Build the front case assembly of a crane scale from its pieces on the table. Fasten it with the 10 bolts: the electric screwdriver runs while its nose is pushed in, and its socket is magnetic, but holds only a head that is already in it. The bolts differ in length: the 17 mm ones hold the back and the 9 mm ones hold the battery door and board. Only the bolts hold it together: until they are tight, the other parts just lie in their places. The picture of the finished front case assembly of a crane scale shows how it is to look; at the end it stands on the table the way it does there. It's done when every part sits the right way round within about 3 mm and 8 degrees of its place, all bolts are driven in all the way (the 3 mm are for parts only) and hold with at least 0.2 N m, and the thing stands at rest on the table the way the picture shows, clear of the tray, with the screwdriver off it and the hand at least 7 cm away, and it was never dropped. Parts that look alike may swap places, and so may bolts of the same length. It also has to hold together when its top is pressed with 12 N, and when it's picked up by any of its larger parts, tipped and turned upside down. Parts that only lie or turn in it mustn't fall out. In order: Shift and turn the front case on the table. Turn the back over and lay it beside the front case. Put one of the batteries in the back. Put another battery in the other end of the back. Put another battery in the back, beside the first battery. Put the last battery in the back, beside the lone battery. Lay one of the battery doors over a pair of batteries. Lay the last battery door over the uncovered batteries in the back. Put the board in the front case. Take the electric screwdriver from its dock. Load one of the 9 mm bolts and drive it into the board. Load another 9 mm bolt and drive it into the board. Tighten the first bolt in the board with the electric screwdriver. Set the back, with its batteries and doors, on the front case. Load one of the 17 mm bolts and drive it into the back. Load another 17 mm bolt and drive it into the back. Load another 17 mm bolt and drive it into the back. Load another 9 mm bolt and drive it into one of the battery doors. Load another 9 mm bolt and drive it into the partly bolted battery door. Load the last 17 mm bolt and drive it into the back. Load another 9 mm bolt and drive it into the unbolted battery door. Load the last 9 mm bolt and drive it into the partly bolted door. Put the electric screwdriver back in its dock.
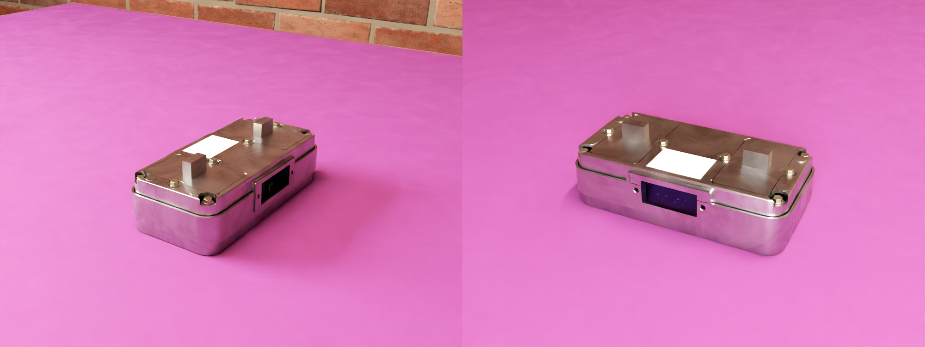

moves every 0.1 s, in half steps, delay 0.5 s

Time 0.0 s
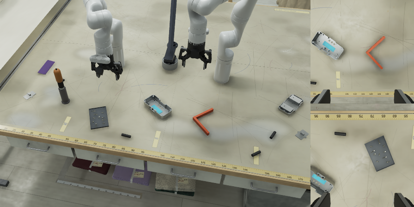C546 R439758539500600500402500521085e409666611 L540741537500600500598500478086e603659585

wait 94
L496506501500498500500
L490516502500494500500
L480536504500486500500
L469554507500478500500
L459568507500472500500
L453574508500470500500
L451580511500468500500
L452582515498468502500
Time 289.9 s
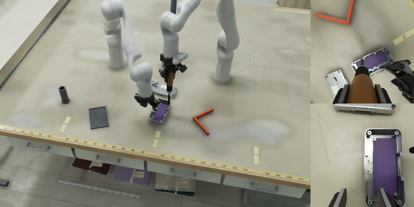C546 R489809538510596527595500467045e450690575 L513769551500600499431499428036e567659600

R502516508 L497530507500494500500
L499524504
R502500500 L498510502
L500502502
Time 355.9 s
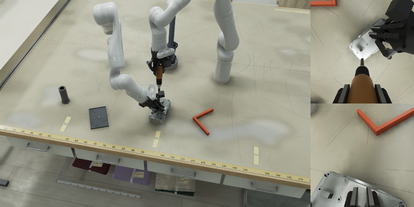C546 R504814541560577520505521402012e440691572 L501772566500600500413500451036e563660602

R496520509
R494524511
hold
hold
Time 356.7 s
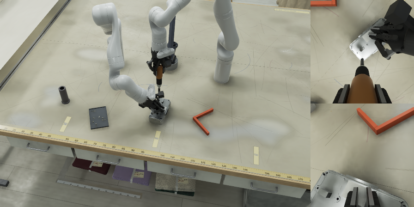C546 R504815541561577519506519402012e439692572 L501772566500600499413500451036e563660602

R495528513
R495530513
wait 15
L502502500
L504504499
L504508501
L504510501
L502510502
L502508502
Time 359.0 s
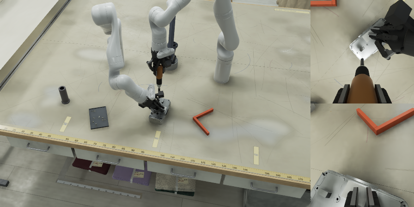C546 R504815541562577518505519402012e439692572 L501772566500600499413500451036e563660602

L502508502
hold
L502508502
hold
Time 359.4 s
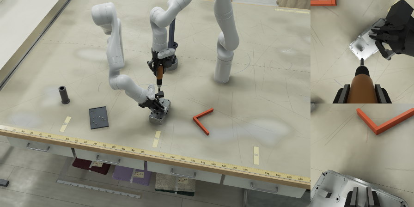C546 R504815541562577518505519402012e439692572 L501773566499600499413499450036e564660602

L502510500
R495532513505500503500
hold
hold
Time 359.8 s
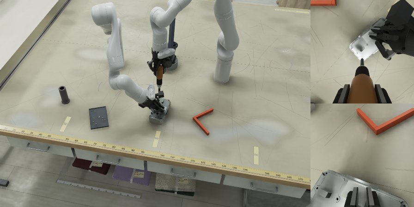C546 R504815541562577518505519402012e439692572 L501773566499600499413499451036e564660602

R495530515
hold
L504508499
L504510499
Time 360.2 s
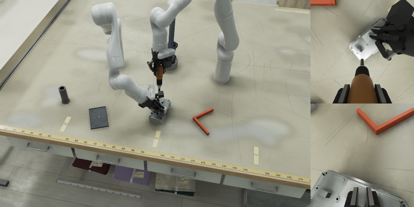C546 R504815541562577518505518402011e438692572 L501773566499600499413499450036e564660602

hold
L502510502
hold
hold
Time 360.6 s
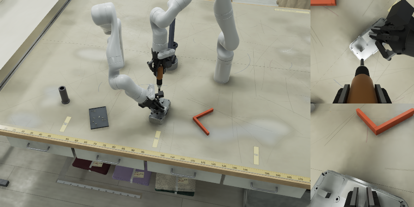C546 R504815541562576517505518402012e438692572 L501773566499600499413499450036e564660602

hold
hold
hold
L500508502
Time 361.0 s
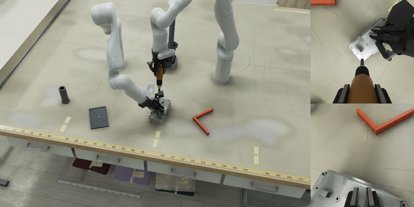C546 R504815541562576517505518402012e438692572 L501774566499600499413499450036e564660602

hold
hold
hold
L502508502
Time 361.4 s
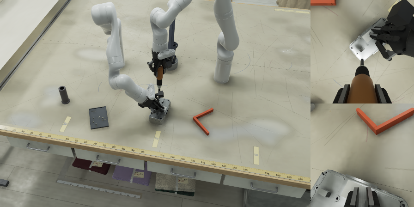C546 R504815541562577517505518402012e438691572 L501774566499600499413499450036e564660602

hold
hold
L502508500
hold
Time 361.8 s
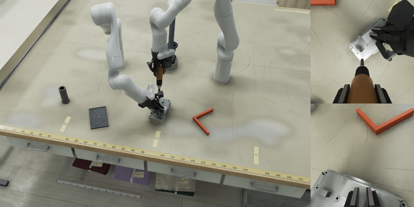C546 R504815541562576517505518402012e438692572 L501774566499600499413499450036e563660602

L502510502
hold
hold
hold
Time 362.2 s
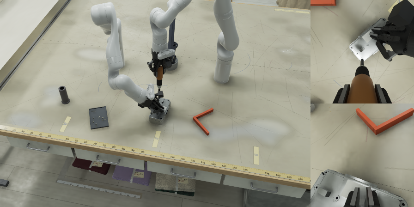C546 R504815541562576517505518402012e438692572 L501774566499600499413499450036e563660602

hold
hold
L502510502
hold
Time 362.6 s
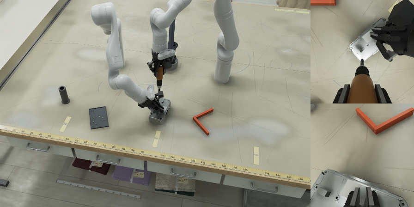C546 R504815541562577517505518402011e438692572 L501774566499600499413499450036e563660602

hold
hold
hold
R500528516
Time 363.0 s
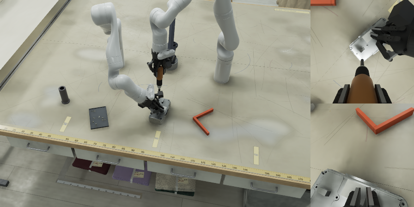C546 R503815541562577517505518402011e438692572 L501774566499600499413499450036e563660602

hold
L502510502
L502512500
L502508502
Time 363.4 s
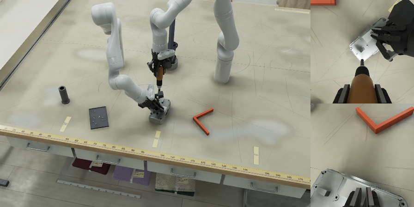C546 R503816541562577517505518402011e438692572 L501775566499600499413499450036e563660602

hold
L502508502
hold
hold
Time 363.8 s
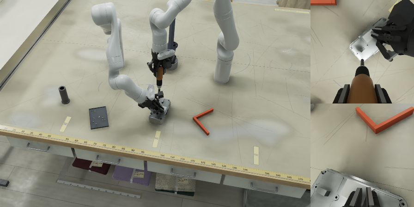C546 R503816541562577517505518402011e438692572 L501775566500600499414499450036e563661602

hold
hold
hold
hold
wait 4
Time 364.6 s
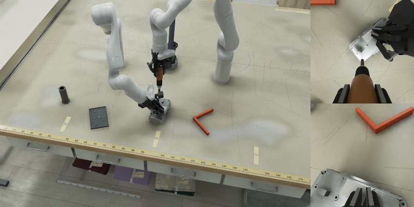C546 R503816541562577517505518402011e438692572 L501775566500600499413499450036e563660602

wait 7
L500504500
L500496500
L498488500
L500482500
L500468500
L500454500
R501522514 L500458498
R503512512 L500468498
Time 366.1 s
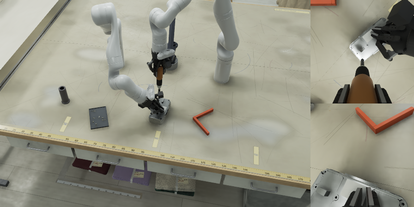C546 R503816541562577517505518402011e438692572 L501774566500600499413499450036e563660602

R499498506 L500482498
R496482501 L500490498
R481460498501500504500
R461440498497500505500
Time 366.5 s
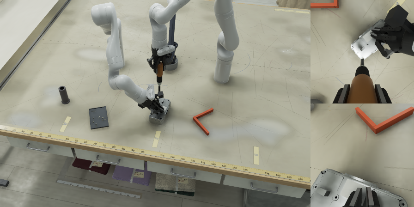C546 R503816541562577517505518402011e438692572 L501767566500600499413500451036e565660603

R433454504496498511500
R408484510494494518503
R395500515491492523503
R390506514489494525503
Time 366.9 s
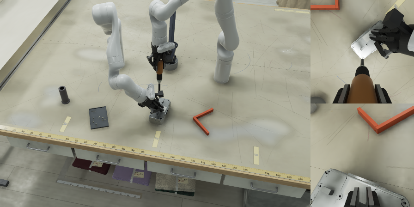C546 R502811541560578519505520402012e439689574 L501764566500600500413500451036e566659603

R392508511489494525495
R392510511489492525500
R392508513489492527500
R394504513491492526500
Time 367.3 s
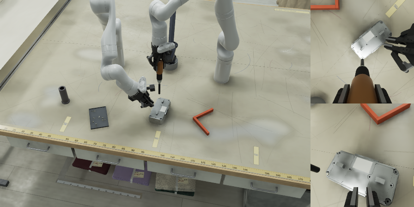C546 R487806542552584517506516401015e437682581 L501764566500600500413500450036e566659603

R394504513491492526500
R392504513491492526500
R392506513491492526500
R390506514491492526500
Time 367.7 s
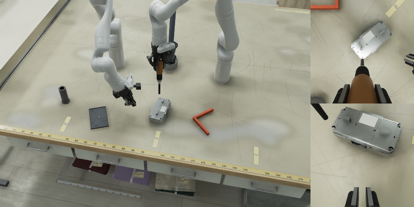C546 R464807545536593511508509401010e435676588 L501764566500600500413500450036e566659603

R390506514491492526500
R394506513491492526500
R410516509493494522500
R428530508496496517500
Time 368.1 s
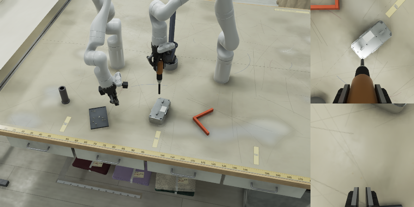C546 R441808548518598507512504401010e434672594 L501764566500600500413500450036e566659603

R454536506499496513500
R482532502
R498522500498500502500
hold
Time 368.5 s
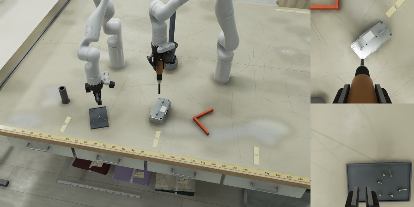C546 R418810550500600501518501402010e433670597 L501764566500600500413500450036e566659603

hold
hold
R500500498
hold
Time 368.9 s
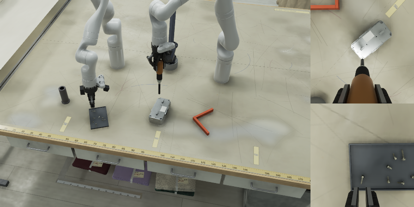C546 R410817551494600499520500402010e432672594 L501764566500600499413500451036e566659603

hold
hold
hold
hold
hold
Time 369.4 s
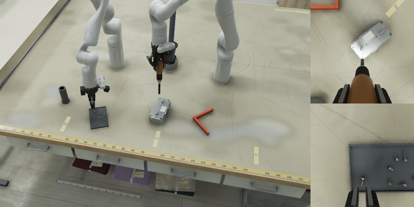C546 R410817551493600499519500402010e433673593 L501764566500600499413500451036e566659603

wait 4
R498502500
R494510499
R490520500
R487526499
R487526499
R493522497
R498518500
R502516502
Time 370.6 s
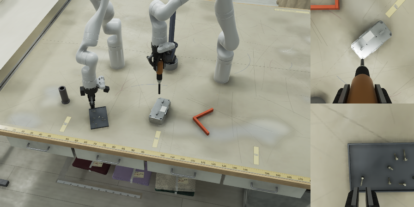C546 R410818551493600499519500402010e432673592 L501764566500600499413500450036e566659603

R502514502
R503512503
R500508502
hold
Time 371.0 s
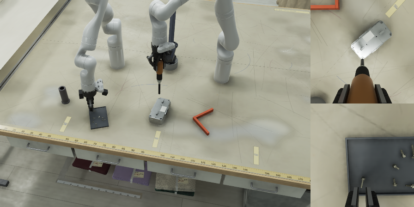C546 R407824550493600499519500402010e430677587 L501764566500600499413500450036e566659603

R500504502500500500495
R500504502500500500495
R500504502500500500495
R500498500
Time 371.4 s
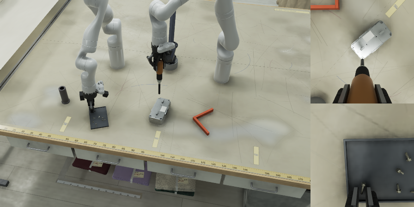C546 R408826551493600499519500402010e429678586 L501764566500600499413500450036e566659603

hold
R500504500
hold
hold
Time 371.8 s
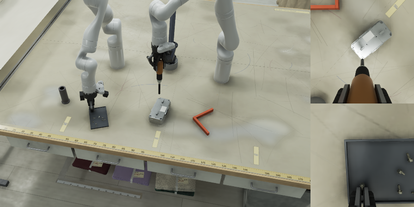C546 R408827551493600499519500402002e429678586 L501764566500600500413500450036e566659603

hold
hold
hold
hold
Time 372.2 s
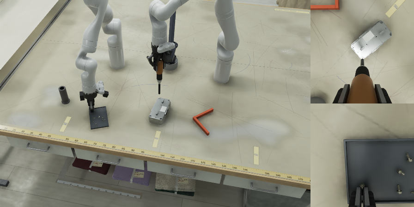C546 R408827551493600498519500402002e429678586 L501764566500600499413500450036e566659603

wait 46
R500502502502500500500e490500500
R500492502503500493500
R504476501503500485500
R509452496505500474500
R521438495507498466500e427484539
R541436491508500459500e419494532
R564440486510500453500
R582444484511498448500
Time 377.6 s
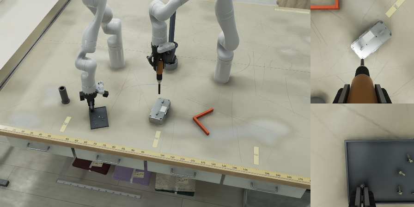C546 R408826551495600500519501402002e427678587 L501764566500600500413500451036e566659603

R590446482510498445500 L498496500
R601454484512500442500 L493492495500494500500
R604464488511500440500 L486486491500486500500
R611478492511500440500 L477476478500474500500
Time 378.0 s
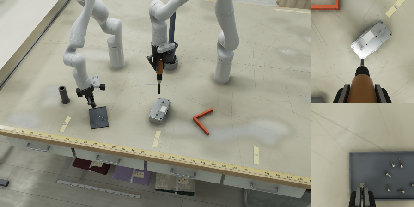C546 R413815550517598504520501402002e413675594 L501764566500600500413500450036e566659603

R609492495511500440500 L467468470500466500500
R613508500511500440500 L462464465502460500500
R607520503512500442500 L462464465502458500500
R606528506510500445500 L463464463500458500500
